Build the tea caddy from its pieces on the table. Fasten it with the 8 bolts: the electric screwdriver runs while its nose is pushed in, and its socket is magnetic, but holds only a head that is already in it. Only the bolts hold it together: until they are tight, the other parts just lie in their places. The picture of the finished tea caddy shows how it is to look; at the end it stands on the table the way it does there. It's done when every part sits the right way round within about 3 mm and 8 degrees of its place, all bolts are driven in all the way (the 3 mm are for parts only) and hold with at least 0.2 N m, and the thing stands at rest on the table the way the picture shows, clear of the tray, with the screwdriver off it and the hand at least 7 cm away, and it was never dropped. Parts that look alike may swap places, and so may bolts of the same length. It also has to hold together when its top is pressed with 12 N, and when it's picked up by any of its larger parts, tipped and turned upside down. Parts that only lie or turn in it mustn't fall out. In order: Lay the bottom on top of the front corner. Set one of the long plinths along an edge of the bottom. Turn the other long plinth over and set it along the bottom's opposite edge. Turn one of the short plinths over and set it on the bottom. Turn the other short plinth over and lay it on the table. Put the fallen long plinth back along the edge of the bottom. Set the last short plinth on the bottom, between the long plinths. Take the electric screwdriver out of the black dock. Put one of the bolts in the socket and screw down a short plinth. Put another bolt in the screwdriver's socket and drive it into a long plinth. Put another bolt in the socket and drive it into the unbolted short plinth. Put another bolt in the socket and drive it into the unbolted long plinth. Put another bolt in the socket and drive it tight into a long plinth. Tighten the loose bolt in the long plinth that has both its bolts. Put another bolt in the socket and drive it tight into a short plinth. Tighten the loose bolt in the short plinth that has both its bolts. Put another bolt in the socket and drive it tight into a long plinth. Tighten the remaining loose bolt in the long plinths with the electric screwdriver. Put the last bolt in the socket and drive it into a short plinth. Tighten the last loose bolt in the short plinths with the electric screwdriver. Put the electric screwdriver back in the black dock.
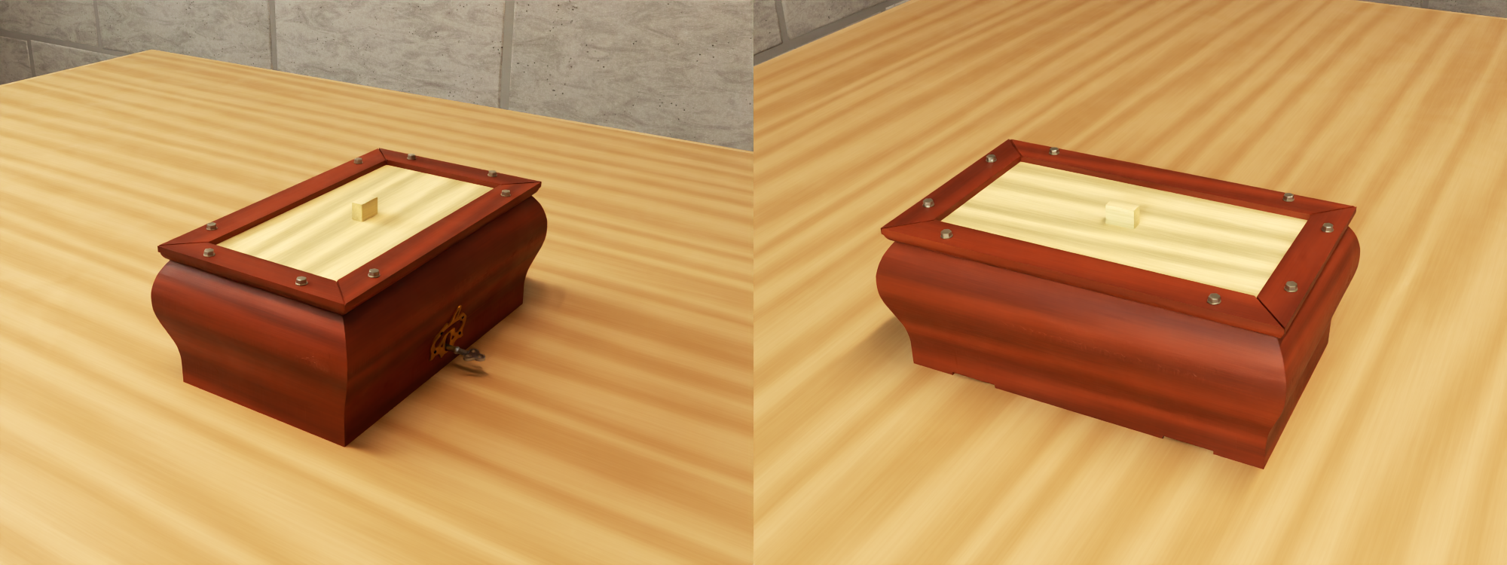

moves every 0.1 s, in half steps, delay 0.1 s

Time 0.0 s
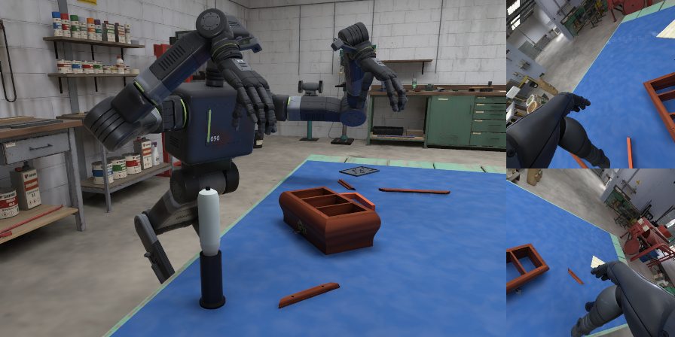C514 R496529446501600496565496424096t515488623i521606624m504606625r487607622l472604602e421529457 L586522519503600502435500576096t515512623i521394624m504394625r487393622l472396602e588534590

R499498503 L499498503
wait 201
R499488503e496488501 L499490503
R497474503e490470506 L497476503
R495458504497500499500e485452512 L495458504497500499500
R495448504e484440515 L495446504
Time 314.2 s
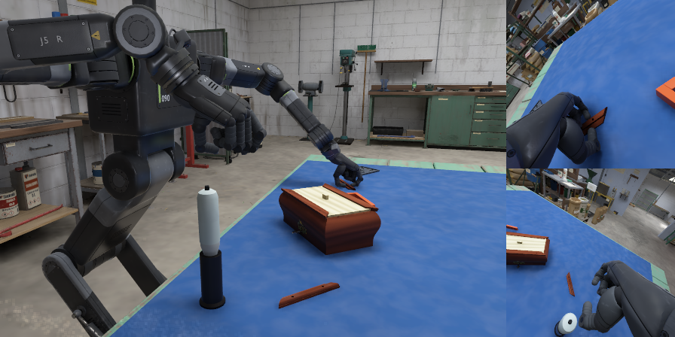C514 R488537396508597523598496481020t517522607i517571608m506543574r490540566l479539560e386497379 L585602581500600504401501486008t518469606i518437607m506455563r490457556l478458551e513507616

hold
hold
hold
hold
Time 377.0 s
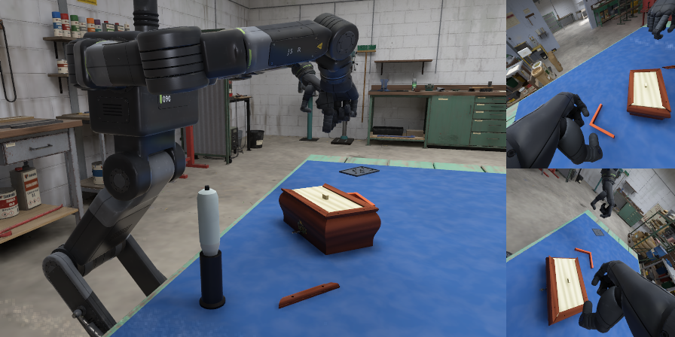C514 R542536455503600503526496597019t517523606i517571608m506543574r490541566l479540559e470498398 L549531552488597480415500552021t517478606i517428607m506456574r490460566l479461560e485496636

R496498500500490500500
hold
hold
hold
hold
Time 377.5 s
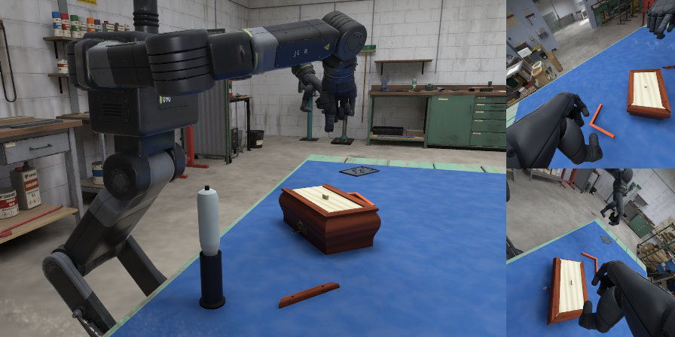C514 R542536455503600504519496598019t517523606i517571608m506543574r490541566l479540559e471499399 L549531552488597480415500552021t517478606i517428607m506456574r490460566l479461560e485496636

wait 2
B500498500
B502491500
B505478500
R496500491 B508464500
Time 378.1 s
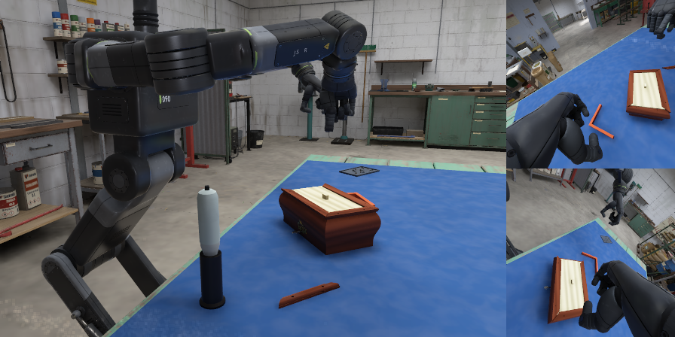C514 R542535452503600503519497598019t517523606i517571608m506543574r490541566l479540559e470499394 L548531550488597479415501552021t517478606i517428607m506456574r490460566l479461560e484496632

B511452500
B512444500
B513441501
B513442501
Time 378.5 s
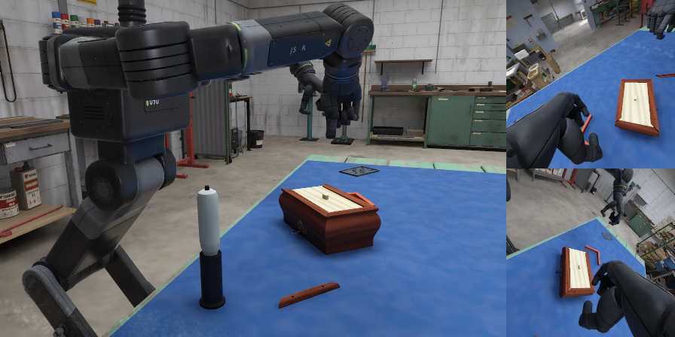C514 R538536426503600504519496598019t517523606i517571608m506543574r490541566l479540559e467499371 L544531524488597480415500552021t517478606i517428607m506456574r490460566l479461560e481496609

B512445500
B510452500
B509462500
B506476500
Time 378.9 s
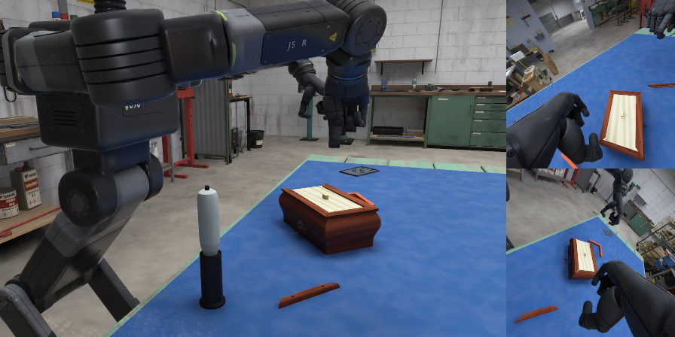C514 R535536405503600504519496598019t517523606i517571608m506543574r490541566l479540559e464499350 L541531503488597481415500552021t517478606i517428607m506456574r490460566l479461560e477496588

B502489500
hold
hold
hold
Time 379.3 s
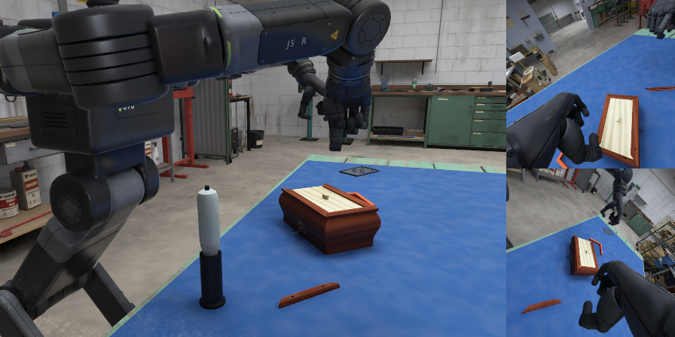C514 R535536404503600503518496598019t517523606i517571608m506543574r490541566l479540559e464499347 L541531502488597480415500552021t517478606i517428607m506456574r490460566l479461560e476496585

hold
hold
hold
hold
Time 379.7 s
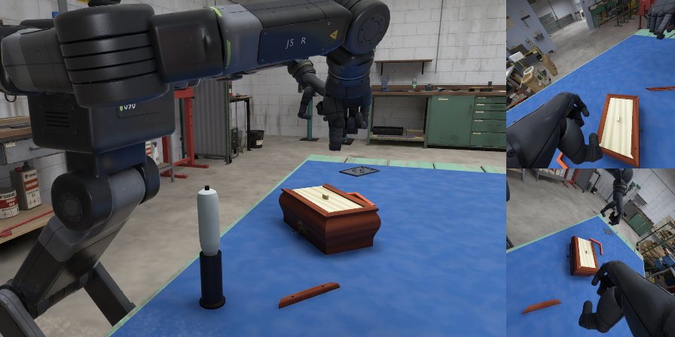C514 R535536403503600504519496598019t517523606i517571608m506543574r490541566l479540559e464499347 L541531501488597480415500552021t517478606i517428607m506456574r490460566l479461560e477496585

hold
hold
hold
hold
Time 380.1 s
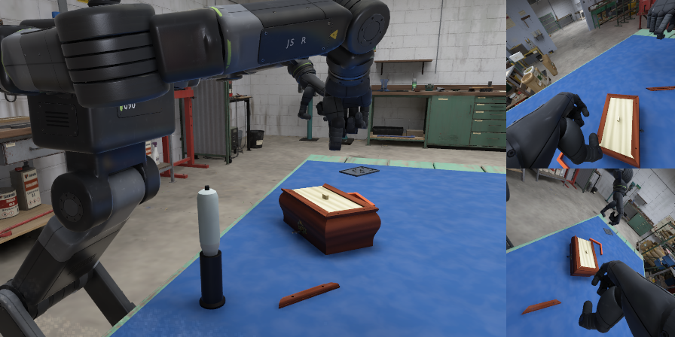C514 R535536404503600503519496598019t517523606i517571608m506543574r490541566l479540559e464499347 L541531501488597480415500552021t517478606i517428607m506456574r490460566l479461560e477496585

hold
hold
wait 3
R497506499500496500500
R499518498500490500500
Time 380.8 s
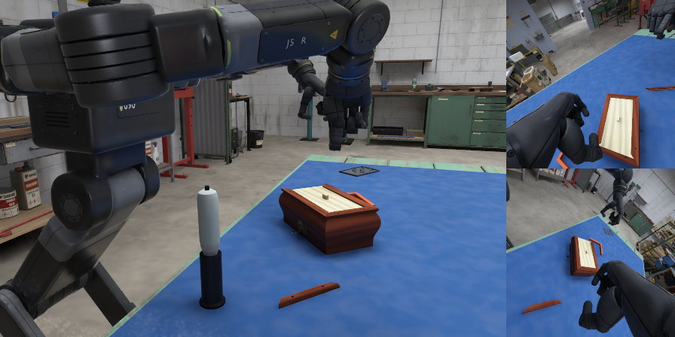C514 R535536404503600504518496598019t517523606i517571608m506543574r490541566l479540559e464499347 L541531501488597480415500552021t517478606i517428607m506456574r490460566l479461560e477496585

R497544499500480500500
R498566501500470500500
R496592501500460500500
R498608501500454500500e528548541
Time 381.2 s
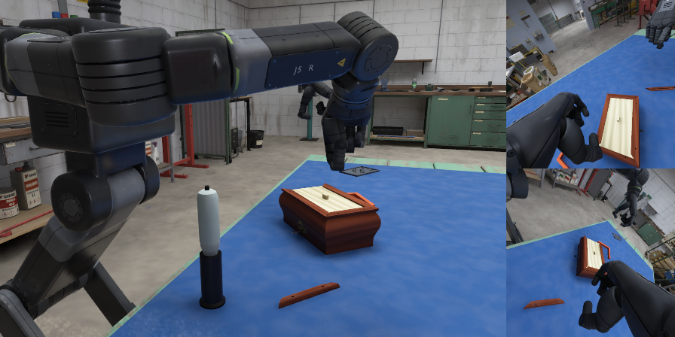C514 R535549404502600504498496600019t517523606i517571608m506543574r490541566l479540559e467506351 L541531501488597480415500552021t517478606i517428607m506456574r490460566l479461560e477496585

R500614500500450500500
R500608500500450500500
R498598501499454498500
R498582501499462498500
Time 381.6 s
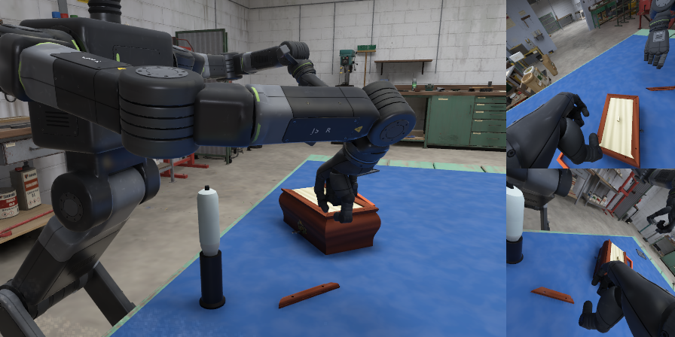C514 R536572405500600505465496594019t517523606i517571608m506543574r490541566l479540559e473516362 L541531501488597480415500552021t517478606i517428607m506456574r490460566l479461560e477496585

R499560498499472498500
R499540496500482500500
R499520496500490500500
R497506499
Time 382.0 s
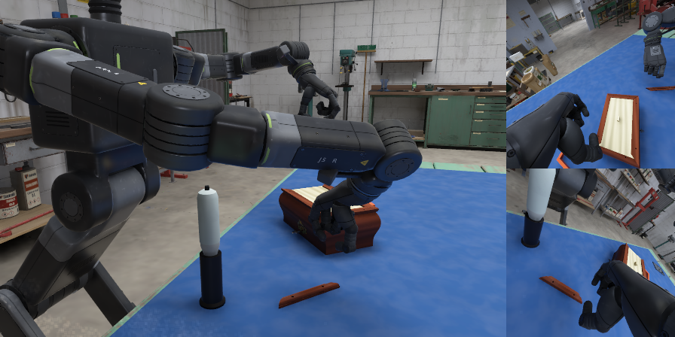C514 R536582405499600505451495587019t517523606i517571608m506543574r490541566l479540559e476520370 L541531501488597480415500552021t517478606i517428607m506456574r490460566l479461560e477496585

hold
hold
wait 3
Re502490499
Re505480496
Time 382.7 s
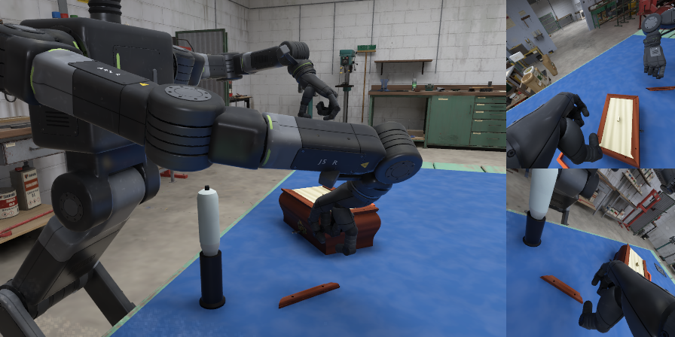C514 R536582405500600505451496587019t517523606i517571608m506543574r490541566l479540559e476519370 L541531501488597480415500552021t517478606i517428607m506456574r490460566l479461560e477496585

Re507470497
Re508468499
Re509466501
Re508466503
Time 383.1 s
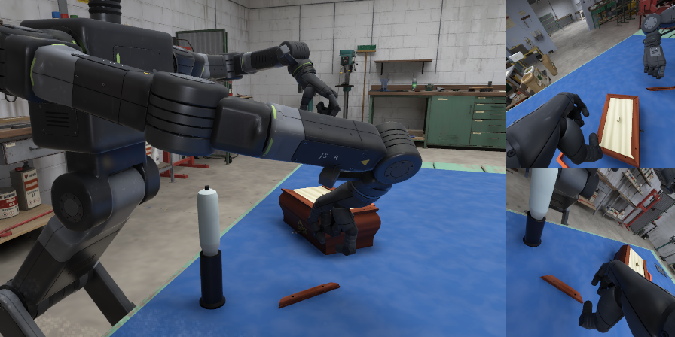C514 R536581405500600504451496587019t517523606i517571608m506543574r490541566l479540559e478513369 L541531501488597480415500552021t517478606i517428607m506456574r490460566l479461560e477496585

Re509466507
Re510466509
Re511468511
Re509470514
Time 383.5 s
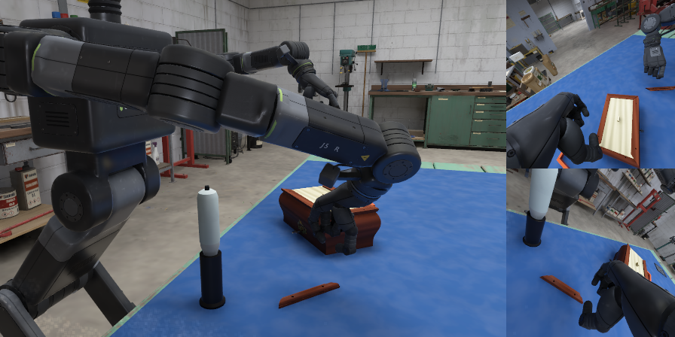C514 R536582405500600504451496587019t517523606i517571608m506543574r490541566l479540559e480506371 L541531501488597480415500552021t517478606i517428607m506456574r490460566l479461560e477496585

Re510470515
hold
hold
hold
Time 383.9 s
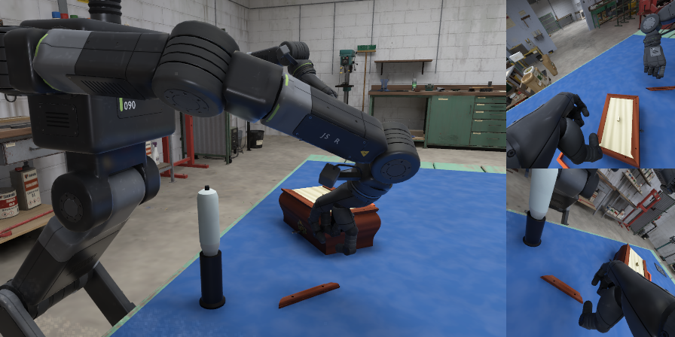C514 R536582405500600504451496587019t517523606i517571608m506543574r490541566l479540559e481502372 L541531501488597480415500552021t517478606i517428607m506456574r490460566l479461560e477496585

hold
hold
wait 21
R492504497
R485512495
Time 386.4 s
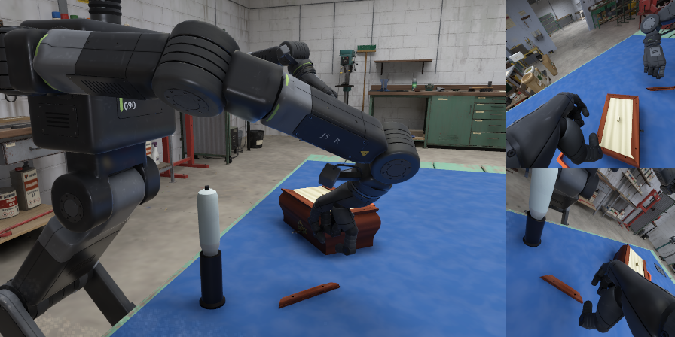C514 R535582405500600505451496587019t517523606i517571608m506543574r490541566l479540559e481502372 L541531501488597480415500552021t517478606i517428607m506456574r490460566l479461560e477496585

R471530492497500499500e486512473
R456544487e475524458
R446558487e469538452
R443566490499500498500e467546453
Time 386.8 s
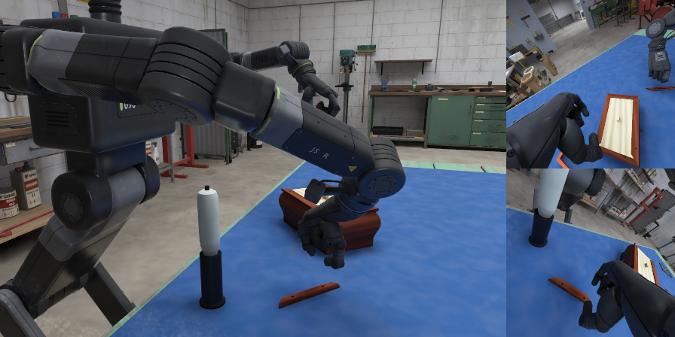C514 R528590403500600503451497587019t517523606i517571608m506543574r490541566l479540559e476507365 L541531501488597480415500552021t517478606i517428607m506456574r490460566l479461560e477495585

R450562493e471548464
R466548496
R481530496
R489520500
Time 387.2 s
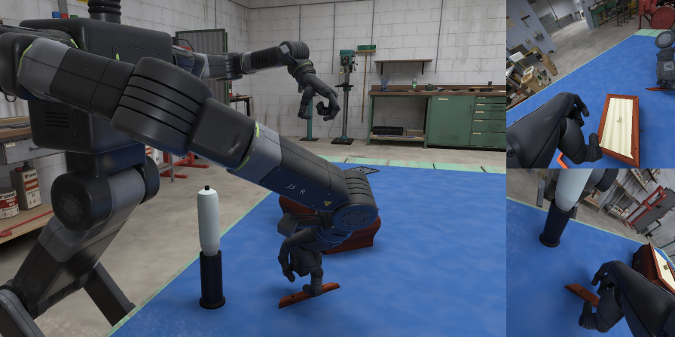C514 R521601402501600503451498587019t517523606i517571608m506543574r490541566l479540559e472514360 L541531501488597480415500552021t517478606i517428607m506456574r490460566l479461560e477496585

R496510500
hold
hold
hold
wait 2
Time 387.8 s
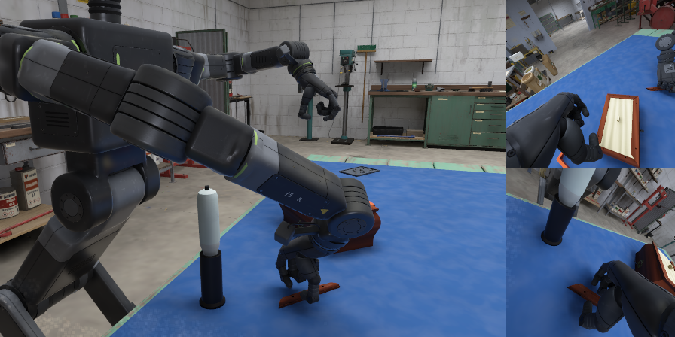C514 R520603402501600503451498587019t517523606i517571608m506543574r490541566l479540559e472515360 L541531501488597480415500552021t517478606i517428607m506456574r490460566l479461560e477496585

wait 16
R498502501
R498504501500498500500
R498508501
R498508501
R497510499
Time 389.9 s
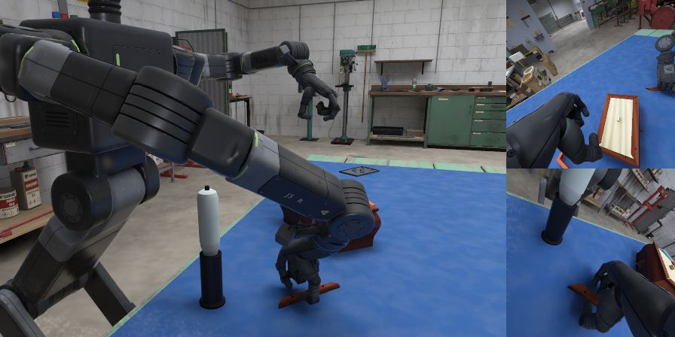C514 R520604403500600503450498587019t517523606i517571608m506543574r490541566l479540559e472516361 L541531501488597480415500552021t517478606i517428607m506456574r490460566l479461560e477496585

R499510498
R499510498
R500508500
R499508498
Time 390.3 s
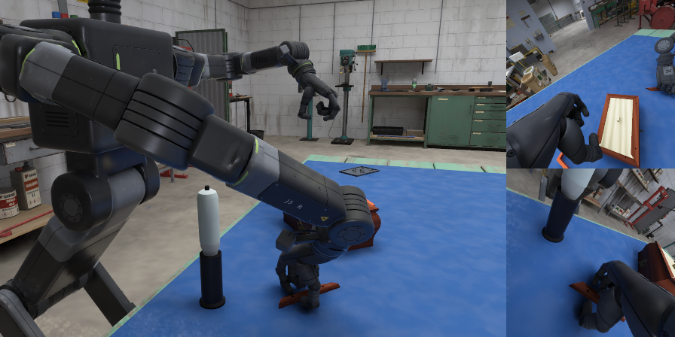C514 R520606403500600503450498587019t517523606i517570607m506543574r490541566l479540559e472518362 L541531501488597480415500552021t517478606i517428607m506456574r490460566l479461560e477496585

R499498498
Ri499501501
Ri499502501
hold
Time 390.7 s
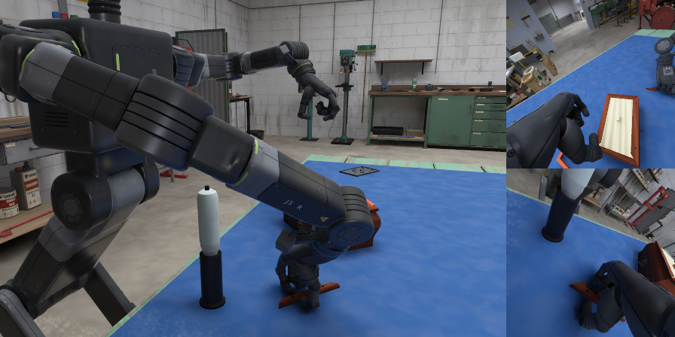C514 R521606403500600503450498587019t517523606i517570607m506543574r490541566l479540559e472518362 L541531501488597480415500552021t517478606i517428607m506456574r490460566l479461560e477496585

R497498499
hold
hold
hold
hold
Ri500500501
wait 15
R499500498t500502500i500498500
Rt500504499i501496499m500500498r500500498l500500499
Rt500506499i501494498m500500497r500500497l500500497
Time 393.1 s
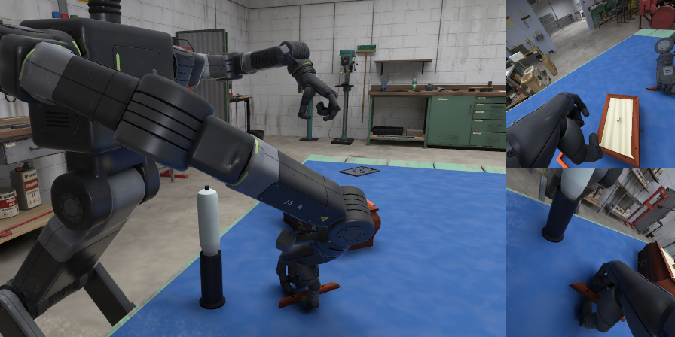C514 R520606403500600503450498587016t517525606i517569608m506543574r490541566l479540559e472518362 L541531501488597480415500552021t517478606i517428607m506456574r490460566l479461560e477496585

Rt500507498i501494498m500500497l501500497
Ri501495499m500500497r499500497
Rt500504499i500496499m500500497r499500497l501501498
R497500499t501504499i501496499m500500497r500500497l500500498
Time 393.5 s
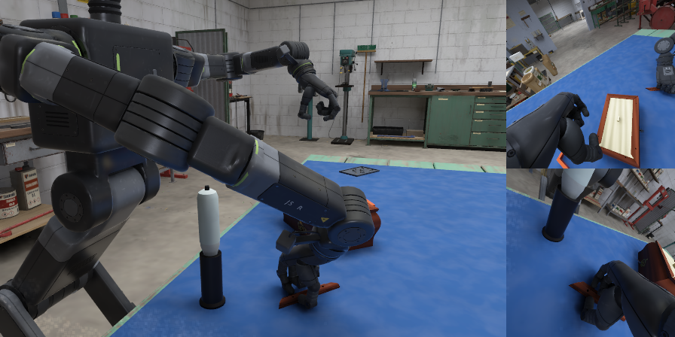C514 R521606403500600503450498587008t517530605i518564606m506543570r490541562l479540556e472518362 L541531501488597480415500552021t517478606i517428607m506456574r490460566l479461560e477496585

R497502499m500500497r500500497l500500498
R497504499t500502500i500497500m500500497l500500498
Rt500501500i500499500m500500497r500501497
Rm500501499r500501499l500501499
Rt500499500m500501501r500501501l500500501
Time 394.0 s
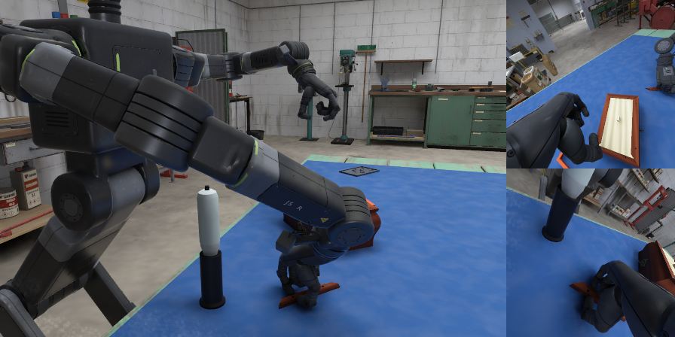C514 R521606403501600503450498587008t518531605i518564606m507544566r490541559l478541553e472518362 L541531501488597480415500552021t517478606i517428607m506456574r490460566l479461560e477496585

Rt500502500i500497500m500500502
Rt500504499i500495499m500500501r500501500
Rt500506498m500500498r500501498l500501499
R499502498t501507497i501494498l500501498
Rm500500497r500501498
Rm500501498r500501498l500501498
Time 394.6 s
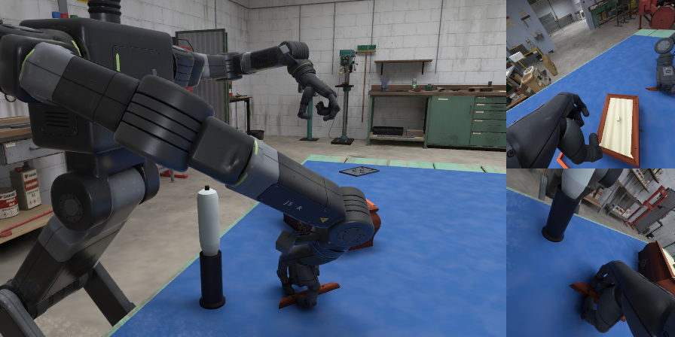C514 R520606403500600503450498587008t518531606i518563607m507544564r490543558l478541552e472518362 L541531501488597480415500552021t517478606i517428607m506456574r490460566l479461560e477496585

hold
hold
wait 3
Re445624502
hold
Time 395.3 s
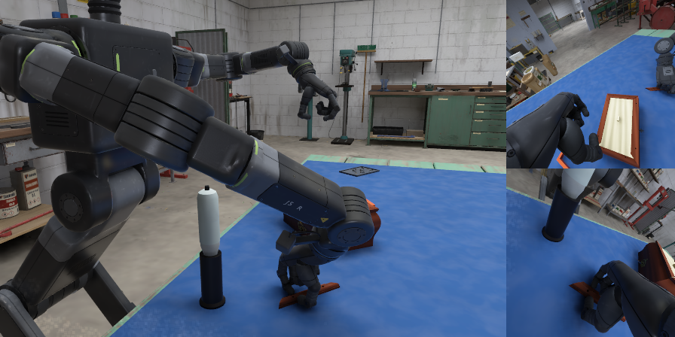C514 R521606404500600504449497586008t518531606i518563607m506545563r490543556l478542551e471522362 L541531501488597480415500552021t517478606i517428607m506456574r490460566l479461560e477496585

hold
hold
R498502490t500506498
hold
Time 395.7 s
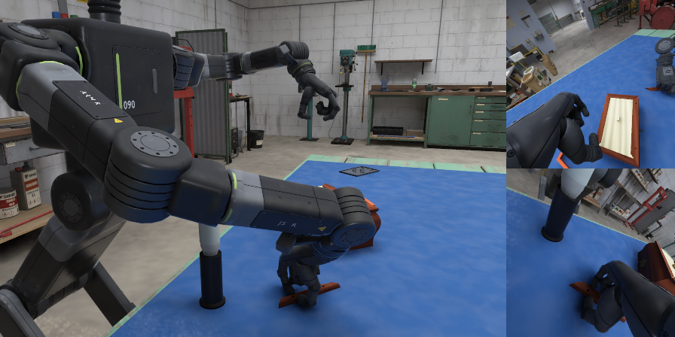C514 R521606403500600503450498587008t518531606i518563607m506545563r490543556l478542551e465534362 L541531501488597480415500552021t517478606i517428607m506456574r490460566l479461560e477496585

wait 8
Rt499506497
hold
hold
hold
hold
R497498497
R497494497
R497484497
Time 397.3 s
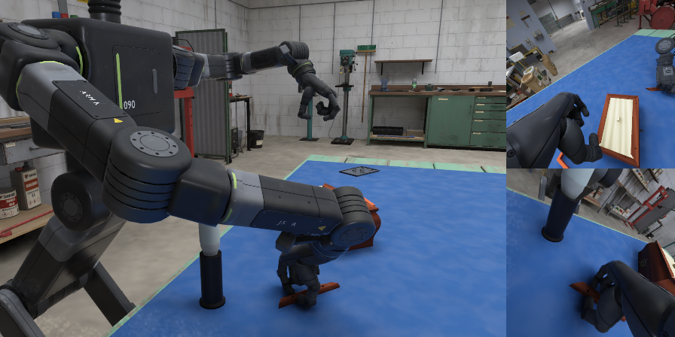C514 R520606403500600503450498587008t517531606i518563607m506545563r490543556l478542551e465534361 L541531501488597480415500552021t517478606i517428607m506456574r490460566l479461560e477496585

R497472499
R500460500
R500454500
R499458498
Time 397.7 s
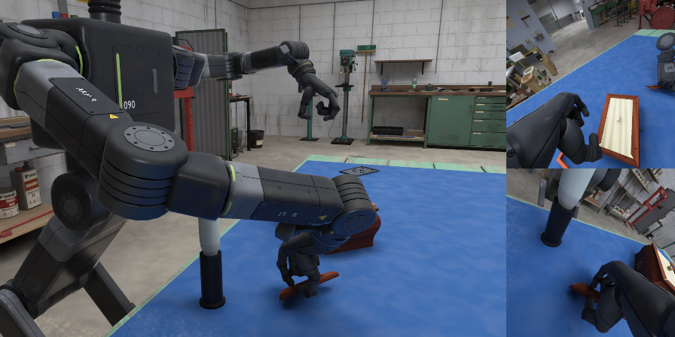C514 R520599403501600503450498587008t517531606i518564607m506545563r490543556l478542551e464531359 L541531501488597480415500552021t517478606i517428607m506456574r490460566l479461560e477496585

R499468498
R499482498
hold
hold
